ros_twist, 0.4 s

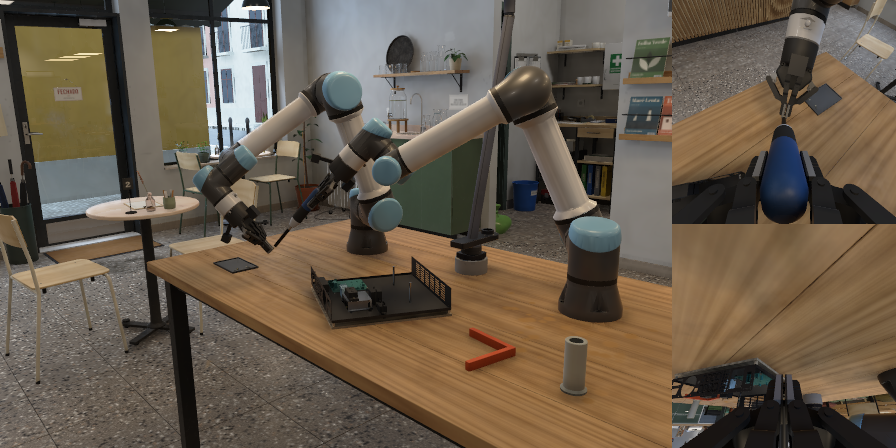R 515 -375 113, -42 50 -76, -77 -64 0, 2. L 411 -253 256, 46 -52 -72, -64 -76 14, 32. Camera 1423 1109 567, -61 -76 -22, -78 63 -3

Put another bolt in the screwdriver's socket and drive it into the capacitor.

right_twist: {linear: {x: 0.000, y: 0.000, z: 0.000}, angular: {x: 0.00, y: 0.00, z: 0.00}}
right_gripper: {position: 0.000}
left_twist: {linear: {x: 0.008, y: -0.007, z: -0.011}, angular: {x: 0.00, y: 0.00, z: 0.00}}
left_gripper: {position: 0.000}
